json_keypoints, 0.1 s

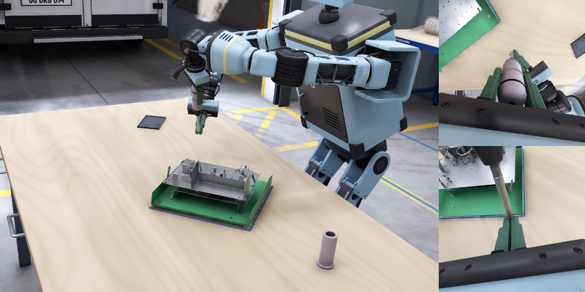R 491 -145 888, 43 61 -66, 82 -57 1, 2. L 532 -87 1036, -23 -29 -93, 1 -95 30, 36. Base. Camera 1226 1378 1546, -44 -81 -39, -89 45 6
{"right": {"points": [440.0, -218.4, 967.6, 482.6, -138.5, 888.1, 500.4, -150.7, 888.3]}, "left": {"points": [559.6, -52.1, 1147.3, 532.9, -114.0, 1044.2, 532.1, -60.7, 1027.5]}, "base": [0.0, 0.0, 0.000]}

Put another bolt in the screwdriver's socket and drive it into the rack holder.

{"right": {"points": [439.9, -218.2, 968.6, 483.3, -138.4, 889.6, 499.8, -149.7, 889.8]}, "left": {"points": [559.3, -50.2, 1149.5, 532.2, -95.7, 1041.3, 531.9, -76.6, 1035.2]}}
